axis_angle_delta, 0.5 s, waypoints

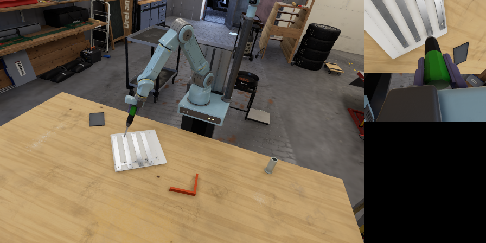R 461 -275 952, 19 -21 -96, 49 -83 28, 33. Base. Camera 1406 257 1691, -79 -20 -58, -33 93 12

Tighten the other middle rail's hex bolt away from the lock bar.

position: 1.2 -1.8 0.6; rotation: 0.70 0.71 -0.01 7.0; gripper: 0.0
base: 0.0 0.0 0.0
